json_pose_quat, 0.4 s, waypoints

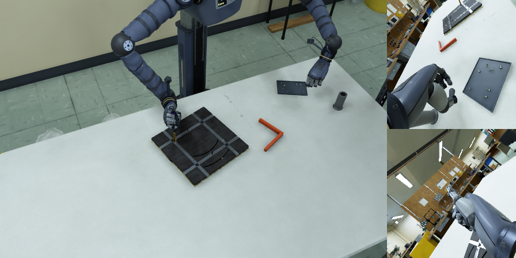R 441 -496 208, 97 20 14, 18 -97 19, 0, tips 66 95 80, 21 34 64, 5 30 59, -11 26 53, -28 40 72. L 557 188 73, 0 0 -100, -22 98 0, 1, tips 17 -35 107, 18 -59 108, 6 -44 74, -10 -40 66, -21 -39 59. Base. Camera 1246 -1119 1369, -49 41 -77, 64 77 0
{"right": {"position": [0.441, -0.496, 0.208], "rotation": [0.006, -0.644, -0.129, -0.754], "gripper": 0.000, "thumb": [0.066, 0.095, 0.080], "index": [0.021, 0.034, 0.064], "middle": [0.005, 0.030, 0.059], "ring": [-0.011, 0.026, 0.053], "little": [-0.028, 0.040, 0.072]}, "left": {"position": [0.557, 0.188, 0.073], "rotation": [0.002, -0.111, 0.994, -0.001], "gripper": 0.001, "thumb": [0.017, -0.035, 0.107], "index": [0.018, -0.059, 0.108], "middle": [0.006, -0.044, 0.074], "ring": [-0.010, -0.040, 0.066], "little": [-0.021, -0.039, 0.059]}, "base": [0.000, 0.000, 0.000]}

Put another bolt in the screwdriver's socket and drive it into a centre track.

{"right": {"position": [0.440, -0.495, 0.205], "rotation": [0.011, -0.648, -0.134, -0.749], "thumb": [0.064, 0.096, 0.080], "index": [0.021, 0.034, 0.062], "middle": [0.005, 0.033, 0.060], "ring": [-0.011, 0.029, 0.052], "little": [-0.028, 0.041, 0.071]}, "left": {"position": [0.556, 0.188, 0.073], "rotation": [0.004, -0.111, 0.994, -0.001], "ring": [-0.010, -0.041, 0.066]}}
